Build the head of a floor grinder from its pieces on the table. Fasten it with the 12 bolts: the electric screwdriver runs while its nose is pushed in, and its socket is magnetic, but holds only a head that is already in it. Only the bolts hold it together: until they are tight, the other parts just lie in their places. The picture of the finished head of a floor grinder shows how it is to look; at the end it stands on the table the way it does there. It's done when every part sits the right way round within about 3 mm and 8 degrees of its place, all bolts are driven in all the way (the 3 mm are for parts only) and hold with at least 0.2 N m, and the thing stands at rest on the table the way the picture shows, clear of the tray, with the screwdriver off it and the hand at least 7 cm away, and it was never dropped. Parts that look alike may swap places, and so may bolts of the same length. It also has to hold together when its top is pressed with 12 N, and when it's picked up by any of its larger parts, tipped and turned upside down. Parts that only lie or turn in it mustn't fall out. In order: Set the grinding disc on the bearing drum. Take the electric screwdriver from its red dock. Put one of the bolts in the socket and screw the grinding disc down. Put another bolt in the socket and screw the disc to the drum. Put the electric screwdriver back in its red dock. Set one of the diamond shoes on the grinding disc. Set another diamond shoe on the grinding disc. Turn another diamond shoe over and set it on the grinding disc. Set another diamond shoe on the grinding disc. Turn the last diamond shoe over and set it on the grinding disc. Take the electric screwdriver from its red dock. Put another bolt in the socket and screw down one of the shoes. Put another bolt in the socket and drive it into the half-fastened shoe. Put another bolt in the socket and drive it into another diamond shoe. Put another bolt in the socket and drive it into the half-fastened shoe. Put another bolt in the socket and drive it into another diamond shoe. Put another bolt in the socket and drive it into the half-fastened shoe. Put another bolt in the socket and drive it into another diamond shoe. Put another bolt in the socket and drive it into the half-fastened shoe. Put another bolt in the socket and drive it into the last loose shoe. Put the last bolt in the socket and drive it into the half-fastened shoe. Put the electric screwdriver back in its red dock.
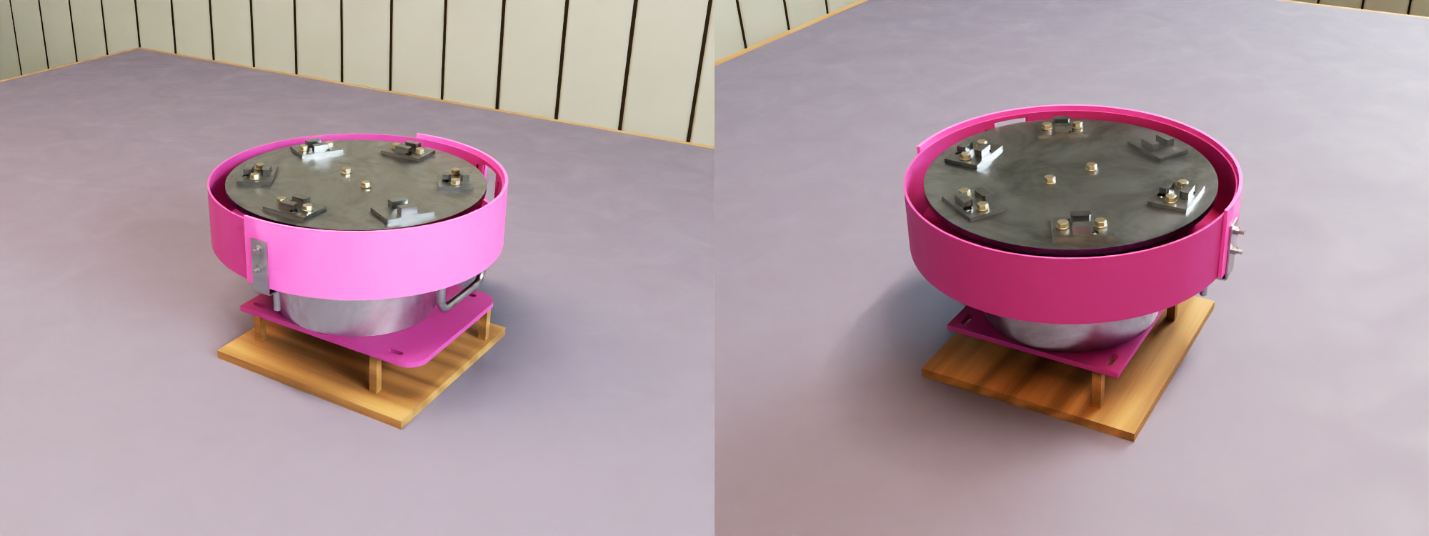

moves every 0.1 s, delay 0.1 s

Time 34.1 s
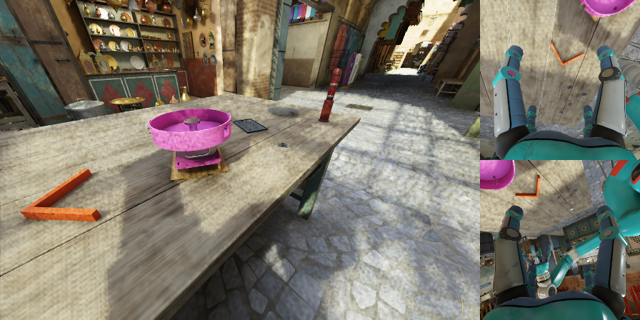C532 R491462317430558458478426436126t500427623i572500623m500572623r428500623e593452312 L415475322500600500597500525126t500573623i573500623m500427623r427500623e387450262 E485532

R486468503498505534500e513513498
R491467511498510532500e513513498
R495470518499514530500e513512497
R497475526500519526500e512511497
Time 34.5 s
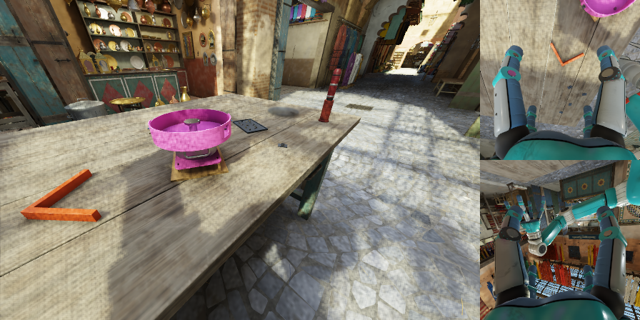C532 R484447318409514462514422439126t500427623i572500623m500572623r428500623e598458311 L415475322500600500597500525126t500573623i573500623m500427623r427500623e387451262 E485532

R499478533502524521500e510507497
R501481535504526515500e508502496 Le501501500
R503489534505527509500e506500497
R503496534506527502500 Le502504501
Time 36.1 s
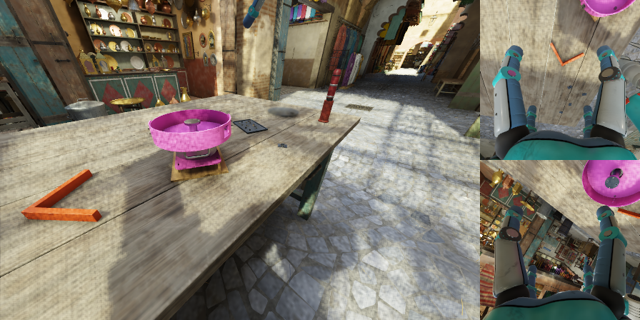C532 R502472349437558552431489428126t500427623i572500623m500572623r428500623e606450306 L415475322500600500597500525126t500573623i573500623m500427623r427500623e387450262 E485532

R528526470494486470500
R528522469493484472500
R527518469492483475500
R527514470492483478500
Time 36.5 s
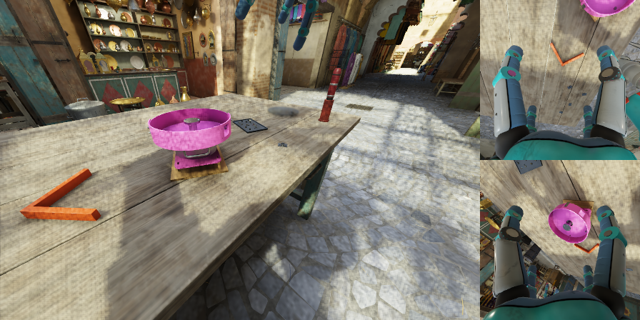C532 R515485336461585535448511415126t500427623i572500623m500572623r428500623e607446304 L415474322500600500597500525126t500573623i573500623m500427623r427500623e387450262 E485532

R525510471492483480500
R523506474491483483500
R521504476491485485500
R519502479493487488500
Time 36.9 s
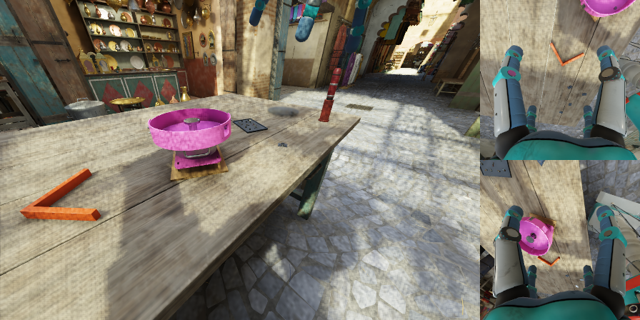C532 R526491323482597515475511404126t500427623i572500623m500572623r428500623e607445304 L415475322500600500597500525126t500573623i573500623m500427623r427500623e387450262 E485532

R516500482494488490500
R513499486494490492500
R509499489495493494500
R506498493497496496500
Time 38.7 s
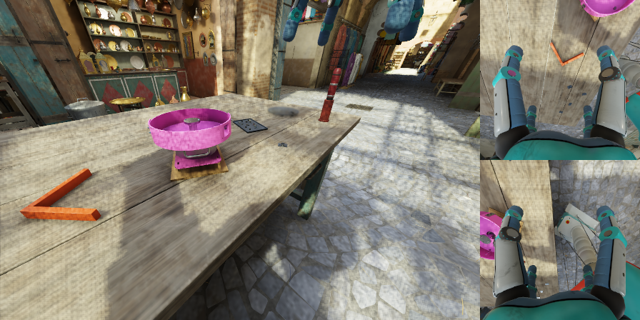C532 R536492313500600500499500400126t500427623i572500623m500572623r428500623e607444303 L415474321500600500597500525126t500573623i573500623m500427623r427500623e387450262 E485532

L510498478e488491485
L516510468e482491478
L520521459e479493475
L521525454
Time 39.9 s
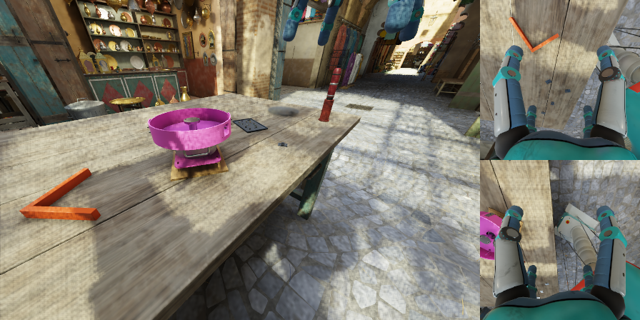C532 R536492313500600500499500400126t500427623i572500623m500572623r428500623e607444303 L432492285500600500597500525126t500573623i573500623m500427623r427500623e373447244 E485532

hold
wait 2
B500500498
R502498498 L502498501 B500500493
R507498497500501500500 L505498504500502500500 B500500483
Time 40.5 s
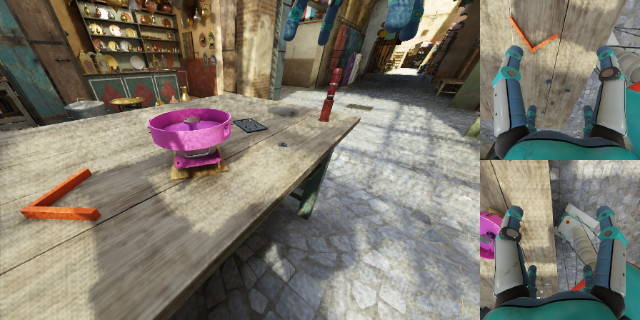C532 R536492313500600500499500400126t500427623i572500623m500572623r428500623e607444303 L432492285500600500597500525126t500573623i573500623m500427623r427500623e373447244 E485532

R512499496501503500500 L509499506500503500500 B500500474
R514499495501504500500 L511499508501504500500 B500499466
R514499495500504500500 L511498509501504500500 B500498459
R514499496499503500500 L511498509500503500500 B500496453
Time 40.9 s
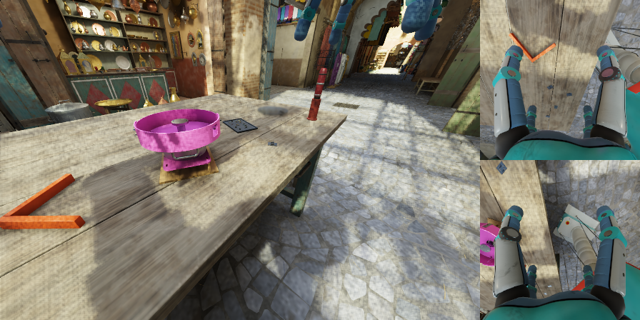C532 R540492312500600501495501400126t500427623i572500623m500572623r428500623e611444301 L435492288500600501598500521126t500573623i573500623m500427623r427500623e375448248 E485532

R514498497500503500500 L511499508500503500500 B500495446
R514498496500503500500 L512499507500503500500 B500493440
R513498496500503500500 L511498507500503500500 B500491436
R512499498500502500500 L511498506 B500489431
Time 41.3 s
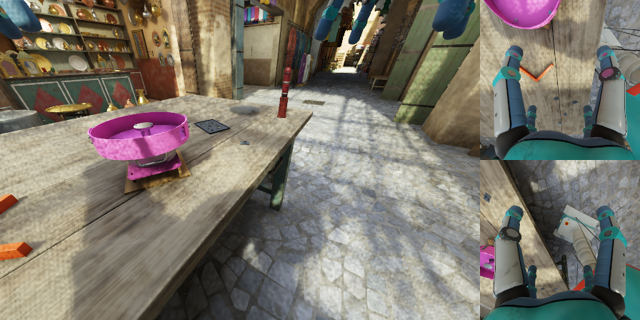C532 R546492310500600500490500400126t500427623i572500623m500572623r428500623e617444297 L440492291500600501599500516126t500573623i573500623m500427623r427500623e379448254 E485532

R512499497500502500500 L511499505500502500500 B501487426
R511499497500502500500 L511499504500502500500 B501484426
R509499500e507496492 L509498503 B500481429
R506498501 L506498501 B500479428
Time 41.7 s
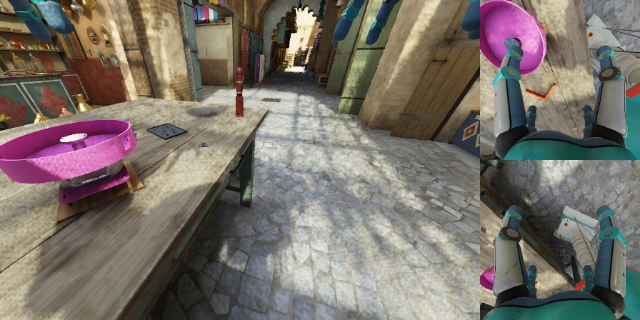C532 R551492309500600500487500401126t500427623i572500623m500572623r428500623e622444293 L445492294500600500599500513126t500573623i573500623m500427623r427500623e383448258 E485532

R506498500 L506498501 B500476426
R507499501 L507499502 B500473428
R506499501 L506499501 B500471429
R504498501 L504499499 B499467436
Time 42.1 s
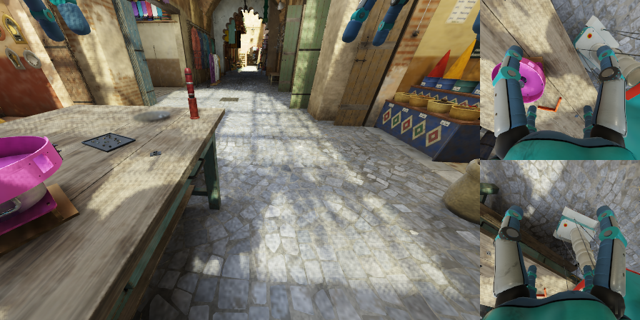C532 R554492310500600500487500401126t500427623i572500623m500572623r428500623e624444290 L448492295500600500599500513126t500573623i573500623m500427623r427500623e385448260 E485532

R500498504500499500500 L501499497501499500500 B499464443
R498498505500498500500 L499498496501498500500 B498462444
R499499505500498500500 L500498497500498500500 B498459452
R497498504500497500500 L499498495500497500500 B498457456
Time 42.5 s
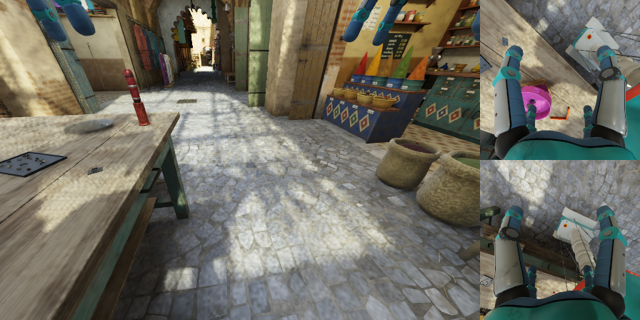C532 R555492311500600500488500401126t500427623i572500623m500572623r428500623e624444290 L449492294500600501599500514126t500573623i573500623m500427623r427500623e385448260 E485532

R498498504500497500500 L499499495500497500500 B498455464
R495499506500497500500 L496499495500497500500 B497453475
R491498505500497499500 L494499493500497500500 B497451475
R497497500 L499497494 B497451467
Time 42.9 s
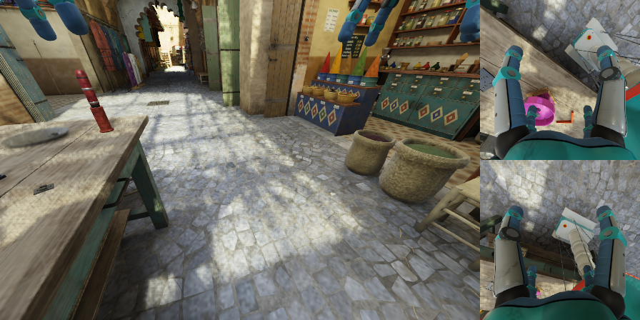C532 R553493314500600500493500400126t500427623i572500623m500572623r428500623e622444291 L448492292500600501598500518126t500573623i573500623m500427623r427500623e384447258 E485532

R505499499 L505498498 B498450474
R501499500500499501500 L501499498 B499449478
R496498500 L497499495500499500500 B502449483
R494498501501498500500 L495498494500497500500 B507448490
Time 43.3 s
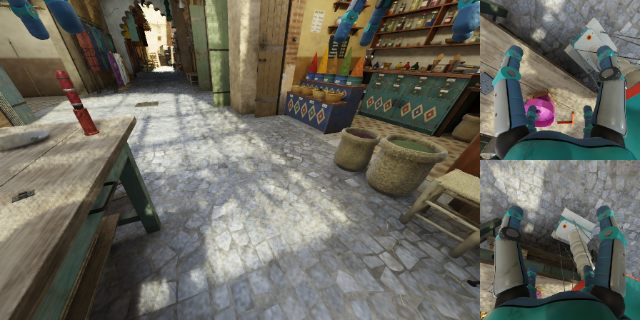C532 R553492314500600500494500400126t500427623i572500623m500572623r428500623e622444292 L448492291500600501598500520126t500573623i573500623m500427623r427500623e384447258 E485532

R492500505500497500500 L495499495500497500500 B515447504
R484500510499495500500 L489499493500496500500 B523447519
R480499508500495499500 L485499490500495500500 B531448522
R487498504501497500500 L490498491500496500500 B538449522
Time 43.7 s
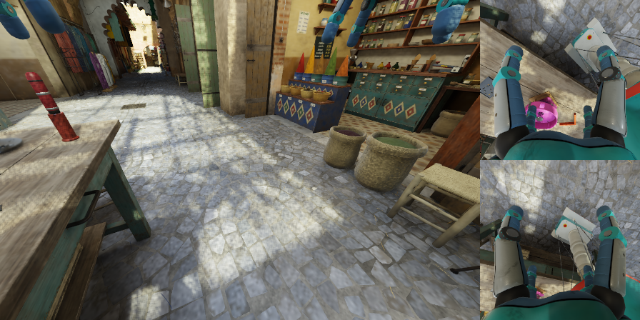C532 R548492317500600500499500400126t500427623i572500623m500572623r428500623e618445296 L444492288499600501597500525126t500573623i573500623m500427623r427500623e381447255 E485532

R494499503500498500500 L496499496 B544449523
R497498501500499500500 L498499498499499500500 B551450523
R497499501 L497499500 B557451523
R497499500 L498499500 B561452523
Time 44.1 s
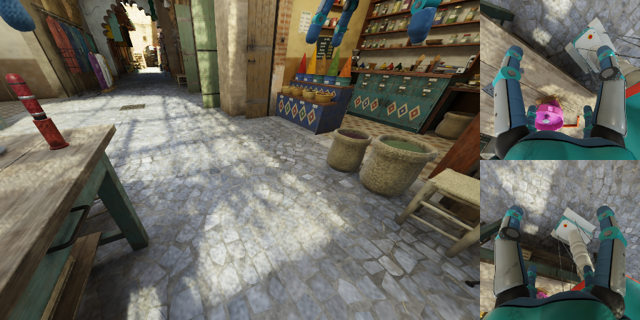C532 R544492318500600500503500400126t500427623i572500623m500572623r428500623e614445300 L441492286499600501596500528126t500573623i573500623m500427623r427500623e378447252 E485532

L499498499 B566453523
R498498499 L498499499 B570455523
L497499499 B573456523
R497499500 B575457523
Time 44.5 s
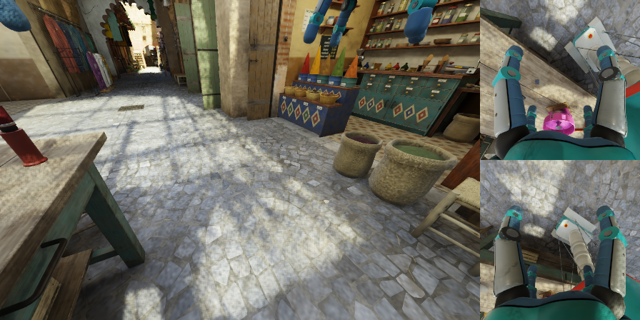C532 R543492318500600500503500400126t500427623i572500623m500572623r428500623e613445300 L441492285499600500596500529126t500573623i573500623m500427623r427500623e378447251 E485532

R497499499 L498498498 B577458523
R498498498 L497498498 B578460524
R497499499 L497499500 B576461524
R497497497 L498497497 B577462524
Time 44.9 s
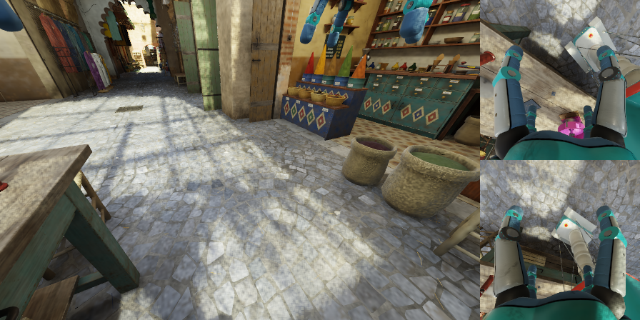C532 R542492318500600500503500400126t500427623i572500623m500572623r428500623e613445300 L439492285500600500596500529126t500573623i573500623m500427623r427500623e377447250 E485532

R497498498 L498498498 B575463524
R497499499 L497499499 B571464524
R498498498 L497498497 B567466524
R498497497 L498497496 B563467524
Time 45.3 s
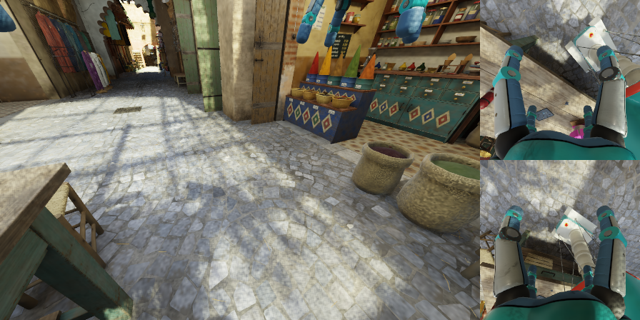C532 R541493317500600500503500400126t500427623i572500623m500572623r428500623e611445301 L438492285500600500596500528126t500573623i573500623m500427623r427500623e376447249 E485532

R498498497 L498498497 B558467524
R498499499 L498499499 B552468524
R498498497 L498498498 B546469524
R498498497 L498498497 B540470524
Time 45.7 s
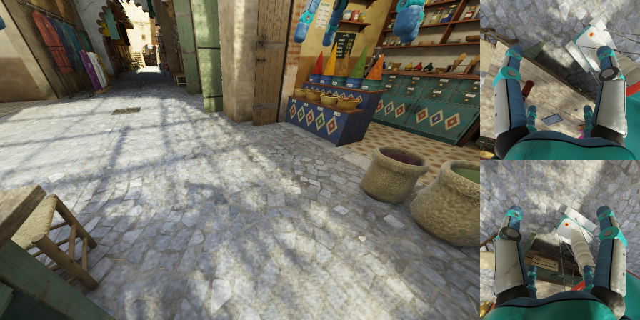C532 R540492317500600500503500400126t500427623i572500623m500572623r428500623e611445301 L437492284500600500596500529126t500573623i573500623m500427623r427500623e375447248 E485532

R498499498 B533470524
R499498498 L499498498 B525470524
R499498497 L499498497 B518470524
L499498497
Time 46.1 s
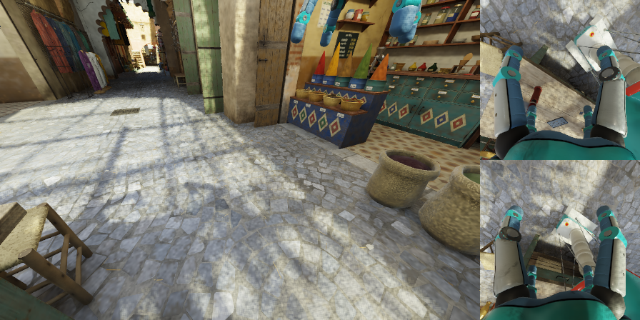C532 R539492317500600500503500400126t500427623i572500623m500572623r428500623e610445302 L436492284500600500596500529126t500573623i573500623m500427623r427500623e375447247 E485532

R499498498500499500500 L499498497 B506470528
R498498497 L498498497 B504472519
R502499498500501500500 L502499501 B503473520
R501499498 L500499500 B503473527
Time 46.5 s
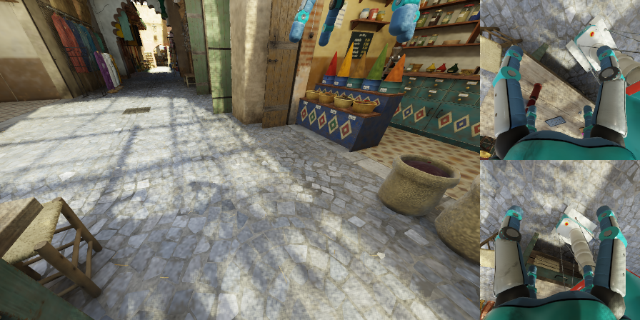C532 R538492316500600500504500400126t500427623i572500623m500572623r428500623e609445303 L436492284500600500596500529126t500573623i573500623m500427623r427500623e374447247 E485532

R495498499500499500500 L495499495501499500500 B503475530
R491499501500498500500 L493499493500498500500 B503476540
R487499501500497500500 L491499491500497500500 B502477549
R485498502500497500500 L489498490500497500500e492496484 B502478555
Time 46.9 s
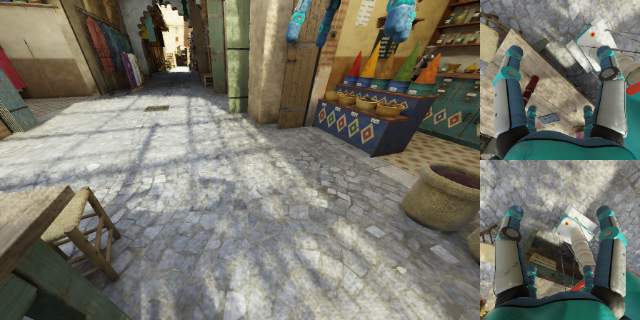C532 R536492316500600500504500400126t500427623i572500623m500572623r428500623e607446304 L434492283499600500595500530126t500573623i573500623m500427623r427500623e373448245 E485532

R485498500501497500500e487497506 L489498490500497500500 B502480558
R488498500501497500500 L491498492500498500500 B501482564
R487499501500497500500 L490499491500497500500 B500484572
R485499500500497500500 L489499490500497500500 B500486574
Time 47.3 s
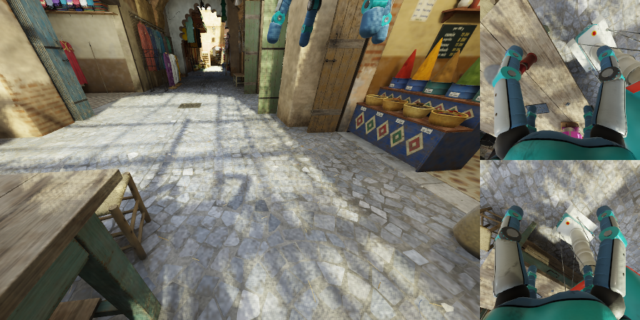C532 R530493317500600501509501400126t500427623i572500623m500572623r428500623e602445306 L430492279499600501594500534126t500573623i573500623m500427623r427500623e370446239 E485532

R487498499 L491498493500498500500 B500489576
R490499499500499500500 L493498495500499500500 B500491579
R491499498500499500500 L492499494500499500500 B500494580
R491498498 L492499495 B499497580
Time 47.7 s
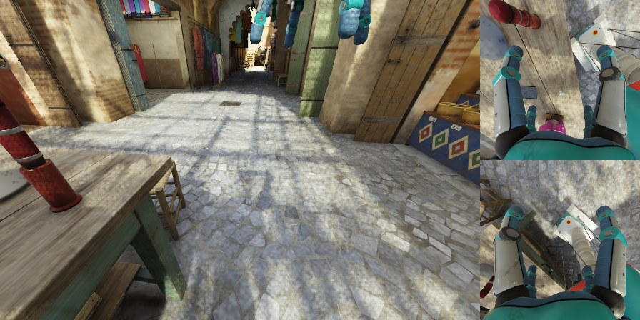C532 R525493317500600500512500401126t500427623i572500623m500572623r428500623e596445309 L425492275499600501593500537126t500573623i573500623m500427623r427500623e367446233 E485532

R493498498 L494498496 B500500579
R495498498 L494498498 B501503577
R496499498 L495499500 B501506575
R497499497 L496499500 B501508573
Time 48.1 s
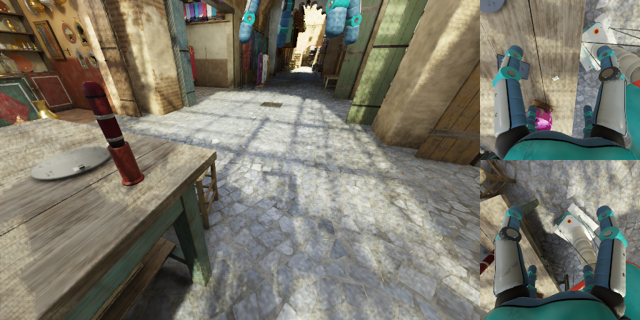C532 R521493316500600500512500401126t500427623i572500623m500572623r428500623e593445310 L422492274500600501593500538126t500573623i573500623m500427623r427500623e366447230 E485532

R499499497500501500500 L497498500500501500500 B501511568
R501499497500502500500 L499498503500502500500 B501513561
R503499497500502500500 L500499506500503500500 B501515555
R505498497500503501500 L501499506500503500500 B501518548
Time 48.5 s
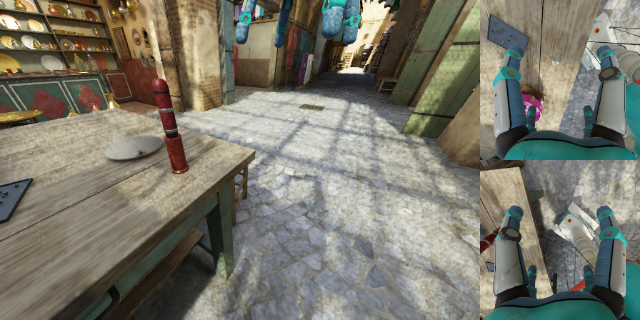C532 R521493315501600500511500401126t500427623i572500623m500572623r428500623e591445312 L421493275500600500593500536126t500573623i573500623m500427623r427500623e365447227 E485532

R507498497500503501500 L502499507500503500500 B500520540
R508499496500503500500 L504498508500503500500 B500522533
R508499496500503500500 L505498507500503500500 B500523528
R507498496500503500500 L503499507500503500500 B499524519
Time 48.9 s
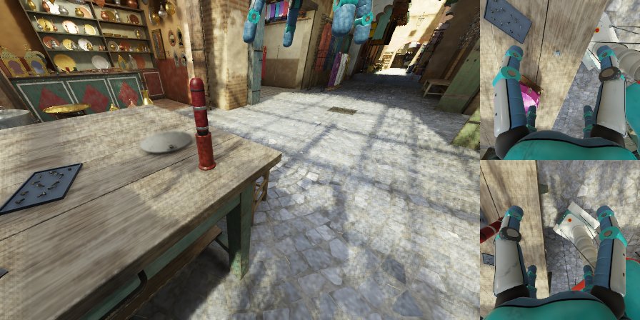C532 R523493314500600500507500400126t500427623i572500623m500572623r428500623e596445309 L422493278500600500595500532126t500573623i573500623m500427623r427500623e366447232 E485532

R509498496500504500500 L505499508500503500500 B499525511
R510498495500504500500e508496495 L507497506500503501500
R508498496 L505498505500503500500
R507498497500502500500 L504499506500502500500
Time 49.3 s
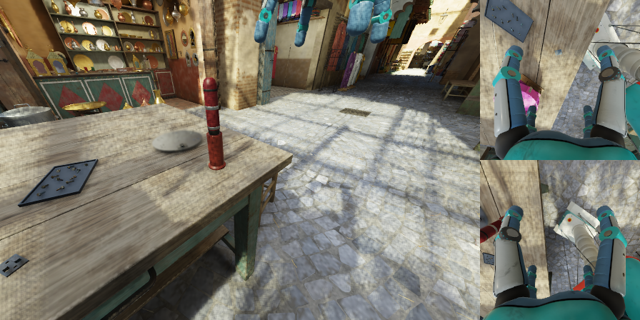C532 R527492312500600500501500400126t500427623i572500623m500572623r428500623e600444307 L424492282499600500596501527126t500573623i573500623m500427623r427500623e369448237 E485532

R505499498 L504499504501502500500
R503499499500501500500
L501498500
R501498498
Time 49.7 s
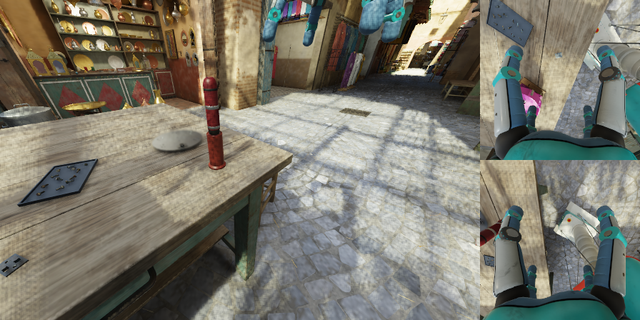C532 R529492312500600500499500400126t500427623i572500623m500572623r428500623e601444306 L425492283500600501597500525126t500573623i573500623m500427623r427500623e369448238 E485532

hold
hold
hold
B500500500
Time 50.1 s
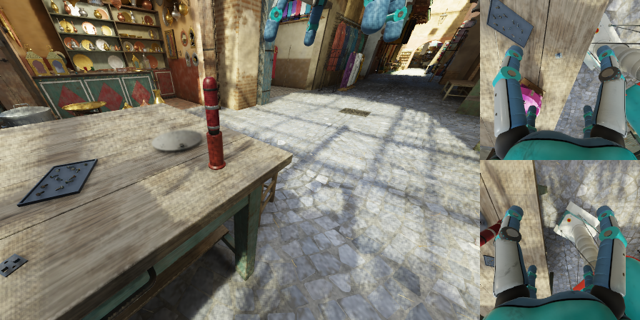C532 R529492312500600500499500400126t500427623i572500623m500572623r428500623e602444306 L425492283500600501597500525126t500573623i573500623m500427623r427500623e369448239 E485532

E499510
E498535
R499498498 L500498497 E496567
L499499496 E495593
